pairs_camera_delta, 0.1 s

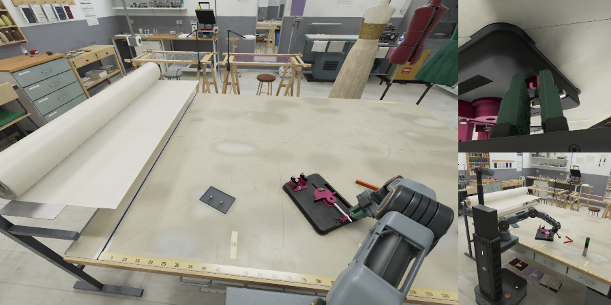R 532 258 767, -42 69 59, -2 64 -76, 13. Base. Camera 1502, 0 -77 -64

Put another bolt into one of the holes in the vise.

position x=+0 y=+0 z=+0 rotation rx=-0.1 ry=+0.0 rz=+0.0 grip=+15 | base forward=+0 left=+0 turn_left=+0.0
